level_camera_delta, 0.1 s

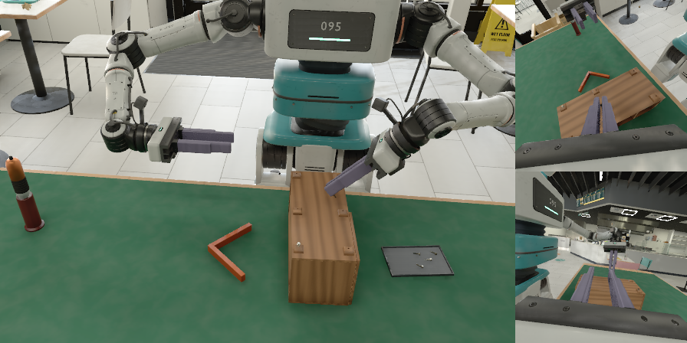R -62 546 900, 100 0 -10, -10 0 -100, 34. L 172 606 812, -65 75 14, 35 13 93, 6. Base. Camera 813, 1 57 82, 100 -1 0

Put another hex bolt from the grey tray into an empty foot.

R500500500500500500500 L462503503508485516494 B500500500
